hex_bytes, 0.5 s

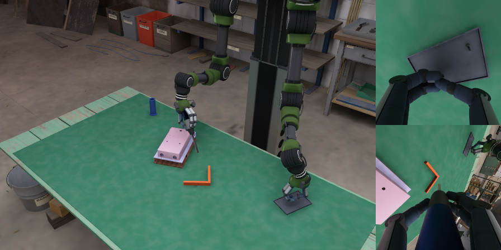R -6 1013 1529, 30 67 -68, 62 -68 -39, 26, tips 0 -21 144, 12 23 146, -12 21 146. L 461 1202 1192, -17 98 -8, 99 17 -2, 0, tips 0 3 127, 12 -3 130, -12 -2 130. Base. Camera 1231, -1 55 84, 100 1 0

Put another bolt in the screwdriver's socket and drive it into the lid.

7FE7FC7FE800800800E9280080080080080080080080080090460C7B798B76B59FFFF80084A8328007CD8248007C4826800800800
